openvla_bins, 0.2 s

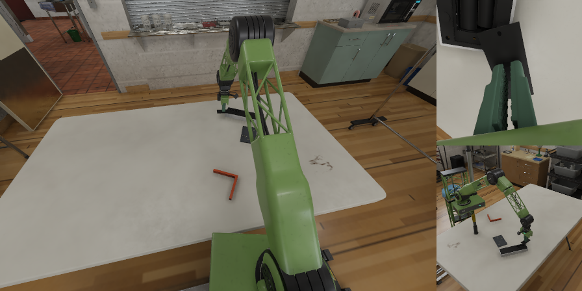R 38 -243 1160, -1 67 74, 6 74 -67, 7. Base. Head 2 48. Camera 747, 0 -67 -74

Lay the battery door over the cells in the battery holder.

143 126 128 129 155 158 1 128 128 128 128 128
